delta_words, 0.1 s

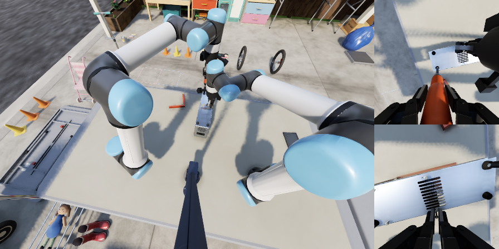R 157 639 504, 12 99 3, 44 -8 89, 6. L 124 509 632, 1 100 0, -44 1 -90, 42. Camera 846, 0 87 49, 100 0 0

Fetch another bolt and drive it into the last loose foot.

R left 1 down 4 close 1 L up 1 close 9
